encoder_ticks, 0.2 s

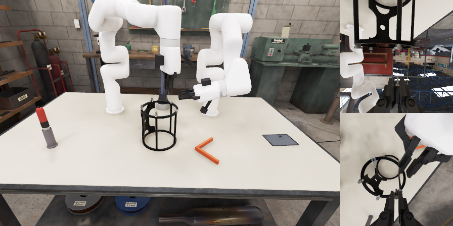R joints 31 9 16 90 -3 81 108, 432 39 326, 0 -1 -100, 87 48 0, 7. L joints -13 -7 10 142 82 84 46, 427 108 274, 0 -98 -19, 100 1 -3, 14. Camera 1145 40 559, -89 1 -46, 0 100 3
2396,2155,2231,3068,2012,2975,3276,7,1905,1971,2167,3666,2977,3008,2574,14

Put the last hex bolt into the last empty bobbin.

2403,2134,2237,3105,2017,2959,3290,0,1865,1947,2125,3672,2879,3024,2619,15
